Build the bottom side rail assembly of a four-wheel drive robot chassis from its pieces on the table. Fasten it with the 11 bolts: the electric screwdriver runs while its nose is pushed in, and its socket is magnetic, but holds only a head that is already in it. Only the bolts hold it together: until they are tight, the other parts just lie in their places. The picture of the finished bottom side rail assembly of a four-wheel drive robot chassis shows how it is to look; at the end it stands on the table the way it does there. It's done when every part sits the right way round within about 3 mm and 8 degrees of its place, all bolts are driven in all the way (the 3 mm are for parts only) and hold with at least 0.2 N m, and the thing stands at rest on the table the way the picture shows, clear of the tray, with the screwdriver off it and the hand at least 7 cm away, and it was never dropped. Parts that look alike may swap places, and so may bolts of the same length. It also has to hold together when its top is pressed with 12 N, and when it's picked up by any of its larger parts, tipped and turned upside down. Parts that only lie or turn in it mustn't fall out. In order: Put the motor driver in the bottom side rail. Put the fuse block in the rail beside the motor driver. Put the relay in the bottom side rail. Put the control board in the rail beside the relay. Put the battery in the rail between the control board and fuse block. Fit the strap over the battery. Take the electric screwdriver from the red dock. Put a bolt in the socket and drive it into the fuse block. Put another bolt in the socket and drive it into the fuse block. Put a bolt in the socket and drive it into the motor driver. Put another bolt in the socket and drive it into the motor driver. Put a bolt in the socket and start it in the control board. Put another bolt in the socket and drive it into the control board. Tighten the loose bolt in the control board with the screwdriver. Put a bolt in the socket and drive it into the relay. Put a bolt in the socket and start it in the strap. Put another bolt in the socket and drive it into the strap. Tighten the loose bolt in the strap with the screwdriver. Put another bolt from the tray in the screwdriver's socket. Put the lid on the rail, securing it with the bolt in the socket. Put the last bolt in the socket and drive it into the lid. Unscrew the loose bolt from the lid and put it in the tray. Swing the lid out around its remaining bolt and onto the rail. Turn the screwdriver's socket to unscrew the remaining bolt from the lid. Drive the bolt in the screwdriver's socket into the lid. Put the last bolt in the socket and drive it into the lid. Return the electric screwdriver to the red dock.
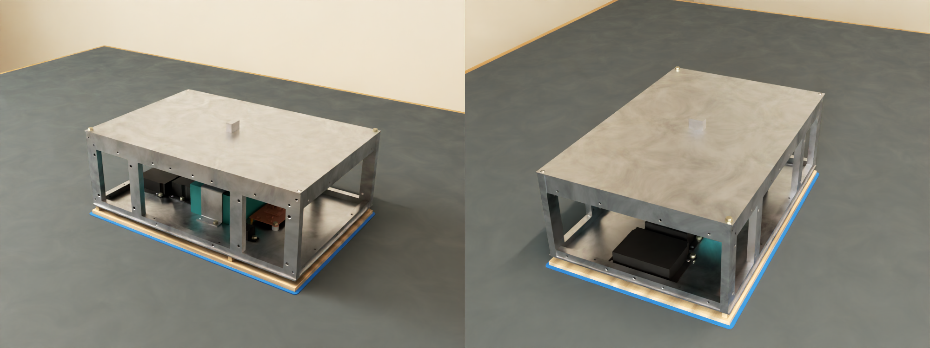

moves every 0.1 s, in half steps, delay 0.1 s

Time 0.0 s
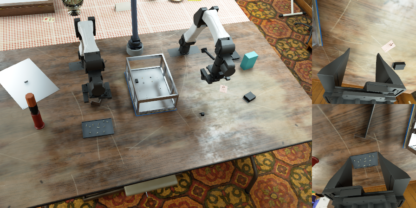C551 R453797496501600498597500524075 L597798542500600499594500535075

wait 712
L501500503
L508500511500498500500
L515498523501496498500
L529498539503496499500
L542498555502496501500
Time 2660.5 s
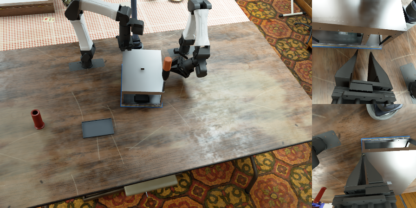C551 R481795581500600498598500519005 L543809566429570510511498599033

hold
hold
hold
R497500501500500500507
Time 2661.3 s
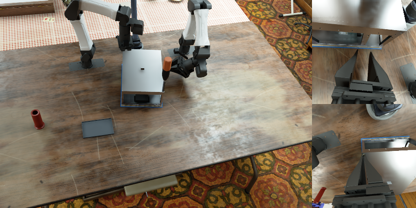C551 R481795581500600498598500519005 L543809566429570510511498599033

R500500500499452502500
R498500499499420502500
R498500499499396502500
R499500497499384502500
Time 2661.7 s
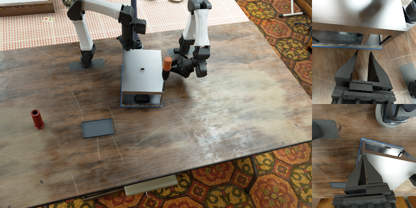C551 R481795580501600498585501553005 L543809566429570510511498599033

R501500498499380502500
R499500497499380502500
R498498499499380502500
R498498499497380501500
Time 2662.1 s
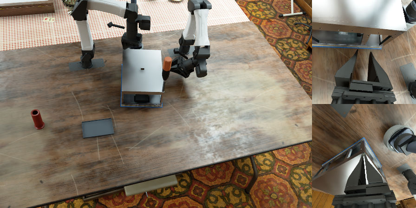C551 R482795581502600498532501595005 L543809566429570510511498599033

R499498497497380501500
R499498497496378503500
R498498499498380504500
R500498500499380502500
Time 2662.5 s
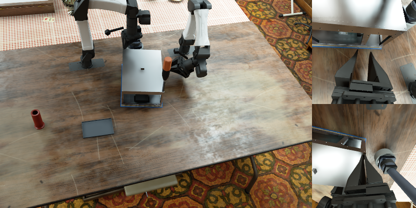C551 R483795582503600499446503584005 L543809566429570510511498599033

R500498500497380501500
R501498498498380499500
R501498498498388499500
R501498498498406499500
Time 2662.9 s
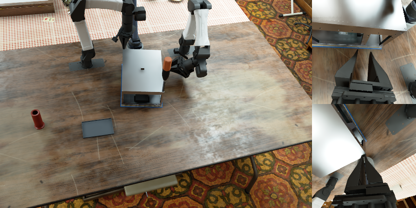C551 R483795582502600501402502522005 L543809566429570510511498599033

R502498496498430499500
R502498496496460498500
R502498496496484498514
R501498494496496498509
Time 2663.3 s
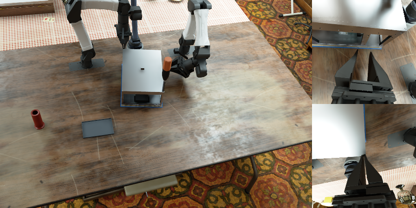C551 R482795583502600502402502482006 L543809566429570510511498599033

hold
R502498496
hold
hold
R502500496498504499500
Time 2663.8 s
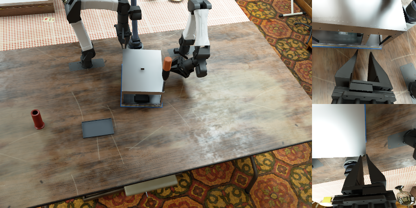C551 R482795582502600501402502481014 L543809566429570510511498599033

R500500496498524499500
R499500497498548499500
R499500497500580500500
R499500497500604500500
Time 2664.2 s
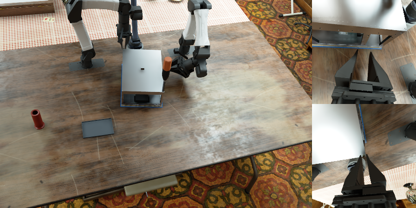C551 R482795582503600500400503501014 L543809566429570510511498599033

R499500497500616500500
R499502497500618500500
R500502500500618500500
R500502500500620500500
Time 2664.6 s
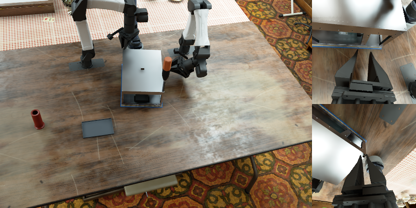C551 R482795581502600499428502569014 L543809566429570510511498599033

R500500500500620500500
R501500498500618500500
R500500500498618499500
R498500499498618499500
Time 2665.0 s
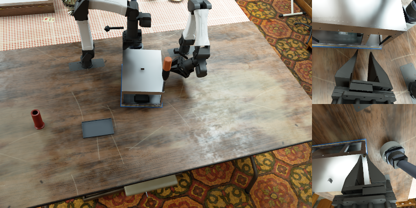C551 R482795581501600498498502600014 L543809566429570510511498599033

R497500501500620500500
R497502501501620498500
R498502499501620498500
R498502499500614500500
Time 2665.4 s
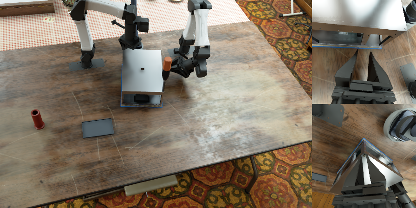C551 R481795580500600497570502572014 L543809566429570510511498599033

R500500500500594500500
R500500500500568500500
R500500500500538500500
R497500501500516500500
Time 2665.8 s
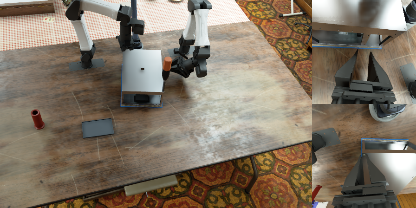C551 R481795581500600498597501523014 L543809566429570510511498599033

hold
R498500499
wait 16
R500500500500500500497
hold
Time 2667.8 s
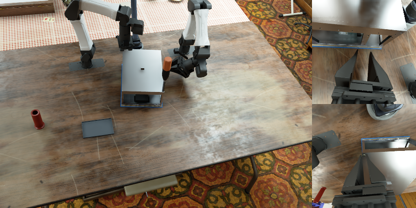C551 R481795581500600498598500520014 L543809566429570510511498599033

R498500499500500500497
hold
R498500499499500502497
hold
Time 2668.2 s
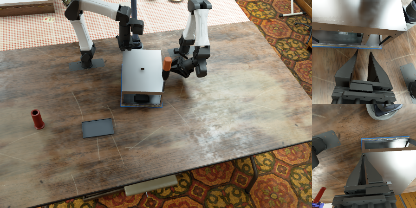C551 R481795581500600498598500520005 L543809566429570510511498599033

hold
hold
hold
R498500499500500500507
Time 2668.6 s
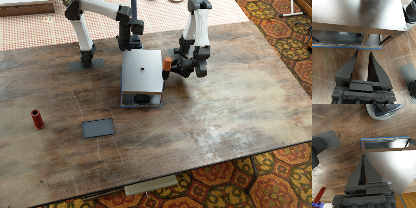C551 R481795581500600498598500519004 L543809566429570510511498599033

hold
hold
hold
R497500501499486502500
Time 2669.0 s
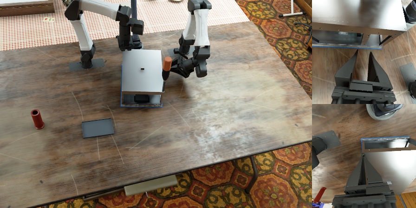C551 R481795581500600498598500519005 L543809566429570510511498599033

R499500502499464502500
R500498500499436502500
R501500498500408500500
R501500498500388500500
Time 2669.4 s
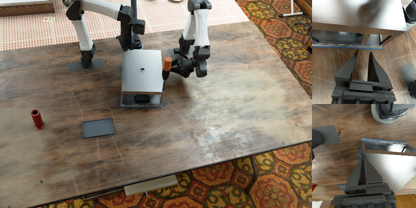C551 R481795581500600498592501539005 L543809566429570510511498599033

R499500497499382502500
R498500499499382502500
R498500499499380502500
R498500499499380502500
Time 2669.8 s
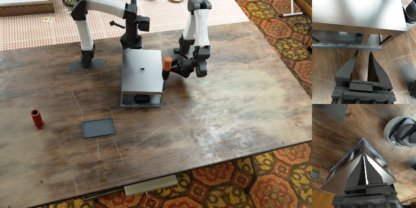C551 R482795581502600498550501587005 L543809566429570510511498599033

R500500500499380502500
R500500500497380501500
R500500500496380503500
R500500500498380504500
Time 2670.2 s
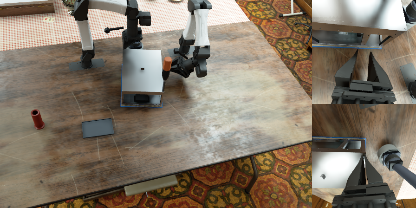C551 R483795581503600498464503593005 L543809566429570510511498599033

R500500500499382502500
R500498500499382502500
R500498500497382501500
R500498500498394499500
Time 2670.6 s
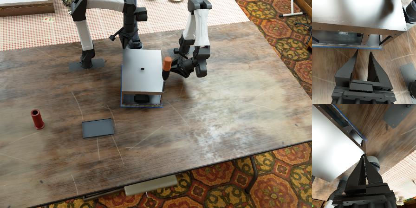C551 R483795582503600500413503549005 L543809566429570510511498599033

R501498498498416499500
R501498498498446499500
R501500498498474499515
R502500496498492499509
